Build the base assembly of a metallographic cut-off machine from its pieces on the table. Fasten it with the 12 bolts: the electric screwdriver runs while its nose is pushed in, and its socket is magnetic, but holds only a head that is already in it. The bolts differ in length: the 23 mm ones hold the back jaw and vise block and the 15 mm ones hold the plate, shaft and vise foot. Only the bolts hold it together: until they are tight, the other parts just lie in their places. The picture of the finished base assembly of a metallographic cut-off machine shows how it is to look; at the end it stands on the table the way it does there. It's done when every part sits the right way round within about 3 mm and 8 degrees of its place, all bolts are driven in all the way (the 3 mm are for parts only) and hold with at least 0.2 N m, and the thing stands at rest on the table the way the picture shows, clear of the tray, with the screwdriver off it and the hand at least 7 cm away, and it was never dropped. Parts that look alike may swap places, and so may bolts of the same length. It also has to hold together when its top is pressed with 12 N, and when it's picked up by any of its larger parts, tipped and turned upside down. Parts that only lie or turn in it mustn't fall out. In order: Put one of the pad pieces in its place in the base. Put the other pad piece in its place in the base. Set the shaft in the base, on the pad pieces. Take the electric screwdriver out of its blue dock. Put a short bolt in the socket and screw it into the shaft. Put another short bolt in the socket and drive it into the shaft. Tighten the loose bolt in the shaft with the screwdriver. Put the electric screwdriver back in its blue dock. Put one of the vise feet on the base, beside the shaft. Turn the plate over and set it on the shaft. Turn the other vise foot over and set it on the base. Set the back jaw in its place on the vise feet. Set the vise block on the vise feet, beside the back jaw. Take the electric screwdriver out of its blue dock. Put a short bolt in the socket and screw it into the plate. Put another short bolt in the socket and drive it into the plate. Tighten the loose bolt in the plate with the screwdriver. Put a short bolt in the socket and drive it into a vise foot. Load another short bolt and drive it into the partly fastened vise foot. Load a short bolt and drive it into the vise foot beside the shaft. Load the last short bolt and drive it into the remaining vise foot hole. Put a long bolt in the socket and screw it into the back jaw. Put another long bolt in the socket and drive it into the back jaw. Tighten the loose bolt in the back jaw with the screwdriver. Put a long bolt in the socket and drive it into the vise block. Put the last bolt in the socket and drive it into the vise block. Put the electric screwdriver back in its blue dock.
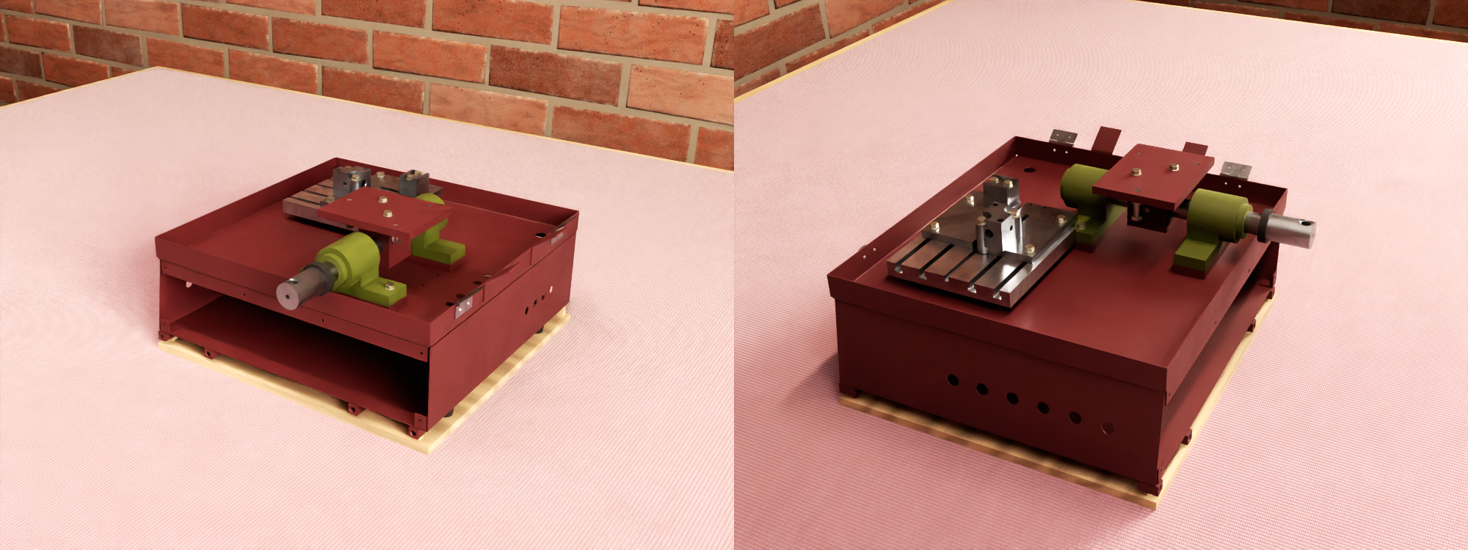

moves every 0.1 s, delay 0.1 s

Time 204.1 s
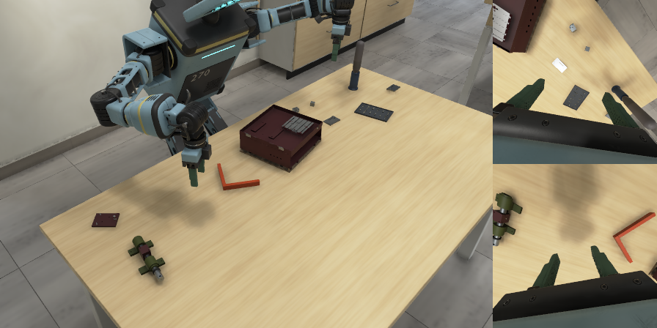C539 R459718499500600499521501598060e391675535 L587689660500600500528500596110e576662731

B507479499
B506483499
B504489500
B502495501
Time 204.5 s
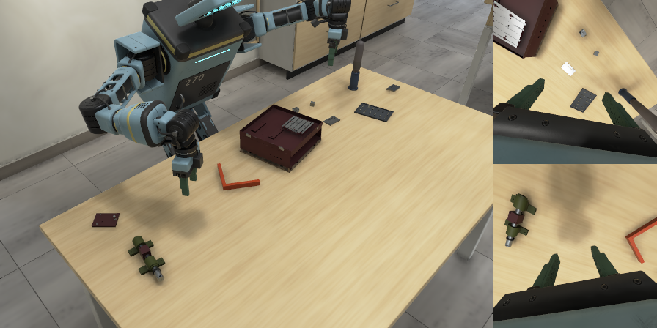C539 R454718490500600499521501598060e386675526 L583689650500600500528500596110e571662721

hold
hold
hold
hold
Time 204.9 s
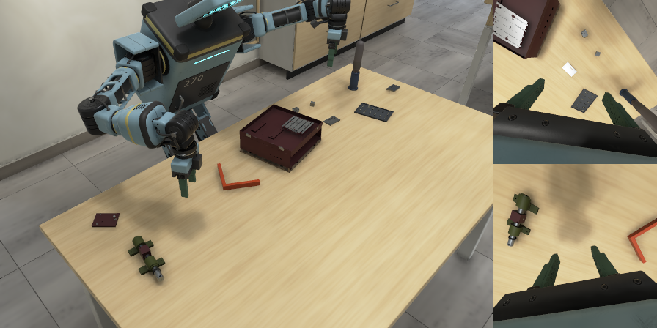C539 R454718489500600499521501598060e386675524 L582689650500600500528500596110e571662720

hold
hold
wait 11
R499500499
R494504494500504500500
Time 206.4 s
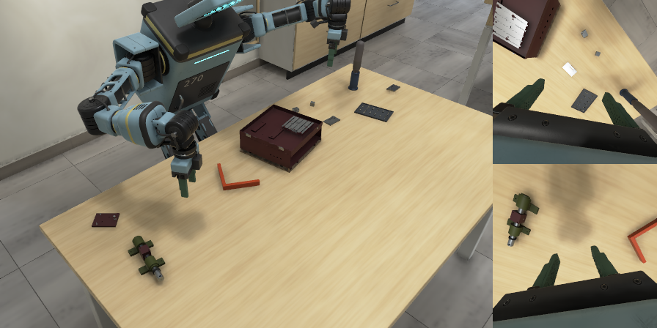C539 R454718489500600499521501598060e386675524 L582689649500600500528500596110e571662720

R488508487500509500500
R480514479500514500500
R473518472500518500500
R469521467500521500500
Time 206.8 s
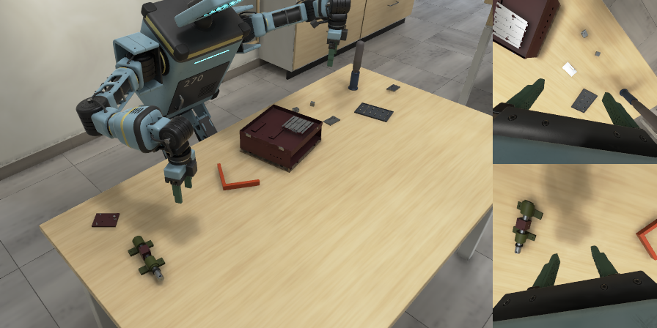C539 R449721484499600499533501594060e384676525 L582689649500600500528500596110e571662720

R468523465500522500500
R469523465499522500500
R470523467499522500500
R470522468500521500500e506503499
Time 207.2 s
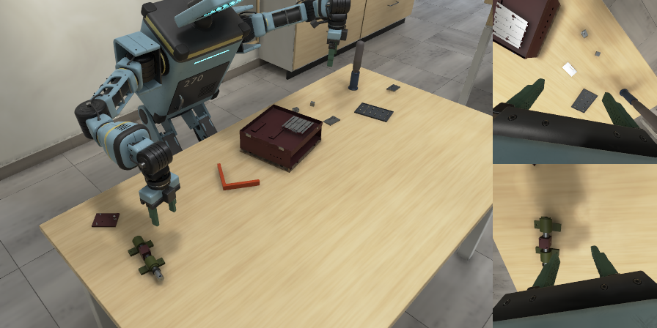C539 R435731469499600499561501579060e383680525 L582689649500600500528500596110e571662720

R471520470500519500500
R478515476499515500500
R487511483499510500500
R494506491499505500500
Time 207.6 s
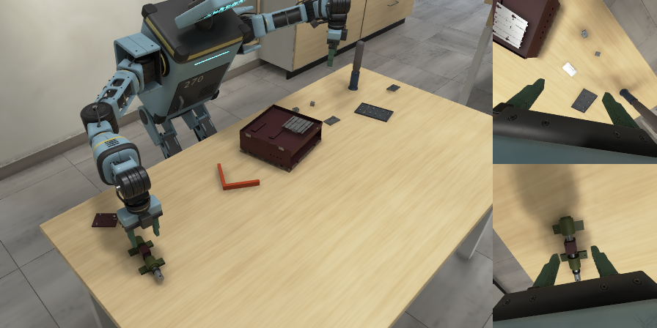C539 R423739456499600500581501559060e387682524 L582689649500600500528500596110e571663720

hold
hold
hold
hold
